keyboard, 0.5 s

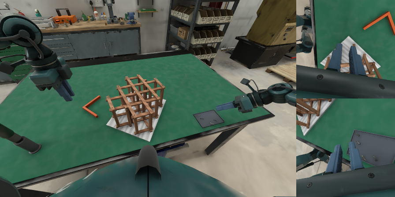R 357 421 355, -68 69 24, 62 38 68, 16. L -290 275 290, 0 100 1, -17 -1 99, 16. Base. Head 0 45. Camera 547, 0 71 71, 100 0 0

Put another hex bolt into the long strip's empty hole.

R> d66 f61 s13 i21 q14 l4
